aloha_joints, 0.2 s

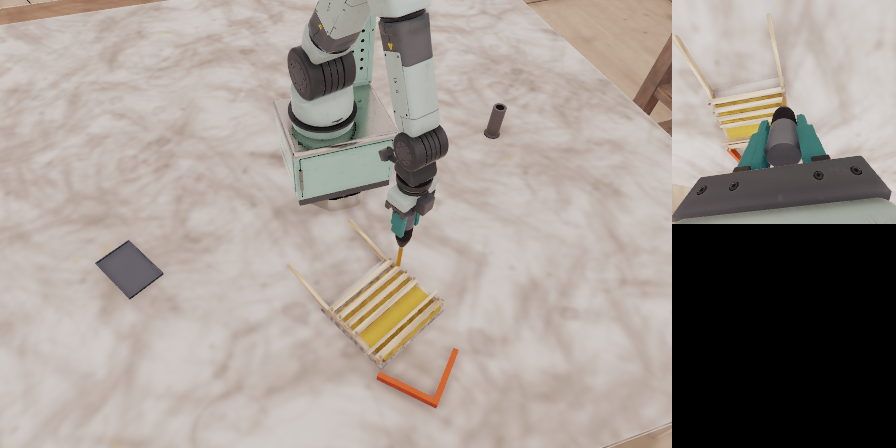R joints -14 23 1 134 -1 24 -10, 326 54 195, -1 0 -100, -44 90 0, 36. Camera 901 -280 1010, -59 19 -78, 30 95 0
[-0.239, 0.404, 0.016, 2.332, -0.017, 0.419, -0.183, 0.38]

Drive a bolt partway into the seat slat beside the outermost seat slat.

[-0.238, 0.401, 0.014, 2.332, -0.019, 0.423, -0.183, 0.00]
